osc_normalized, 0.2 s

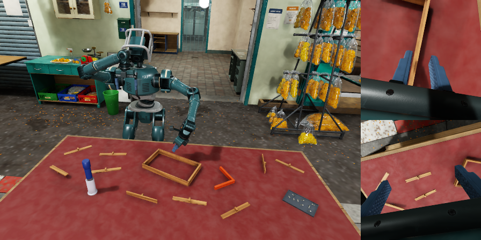R 353 -7 1157, 0 0 -100, 0 100 0, 110. L 541 336 836, -17 -38 -91, -91 40 0, 30. Base. Camera 1646 427 1625, -88 -5 -47, -8 100 3

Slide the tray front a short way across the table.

[0.000, 0.000, 0.000, 0.000, 0.000, 0.000, -1.00, -0.003, -0.024, -0.042, 0.000, 0.000, 0.000, 0.46, 0.000, 0.000, 0.000]
